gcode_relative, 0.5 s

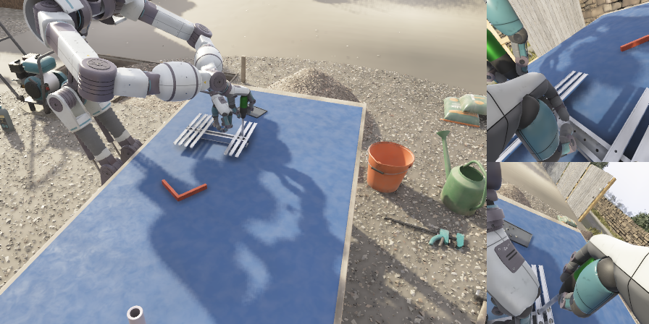R 787 -22 162, 16 11 -98, 56 81 19, 21, tips 21 39 153, 34 78 154, 8 81 154. L 685 -27 47, 1 -20 -98, -86 49 -11, 0, tips 24 -45 133, 27 -72 136, 8 -54 93. Base. Camera 1220 -1434 968, -23 77 -59, 95 30 2

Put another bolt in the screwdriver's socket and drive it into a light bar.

T1 G91 G1 X-1.2 Y0.3 Z1.3 A0.0 B0.0 C0.0 S5.6
